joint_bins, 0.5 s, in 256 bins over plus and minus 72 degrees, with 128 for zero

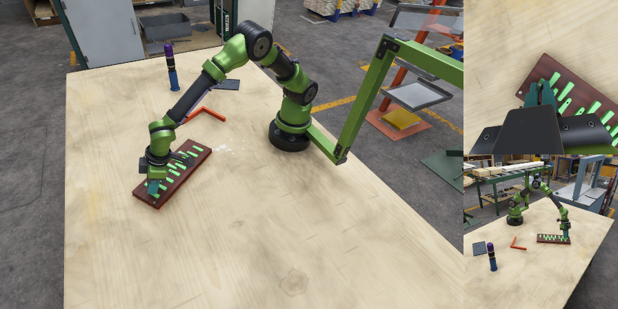R joints -13 42 -5 87 -14 39 12, 546 66 806, 31 -5 -95, -17 -99 0, 11. Camera 520 583 1430, -29 -63 -72, -91 41 1

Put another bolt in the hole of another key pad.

133 125 131 128 127 135 119 41
